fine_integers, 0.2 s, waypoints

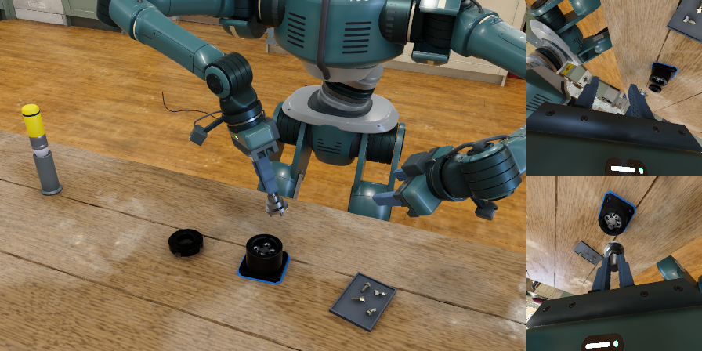R 441 -2 170, 0 35 -94, -71 -66 -24, 14. L 407 207 198, -51 -62 -60, 86 -36 -36, 52. Base. Camera 1140 262 676, -78 -31 -55, -37 93 1
44082,-244,16953,-25895,10806,2000,1405,40691,20653,19766,20739,16605,-12975,5194,0,0,0

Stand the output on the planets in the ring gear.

44844,-143,16117,-25689,13134,1910,0,40727,20635,19732,20749,16612,-12987,5194,-16,25,1
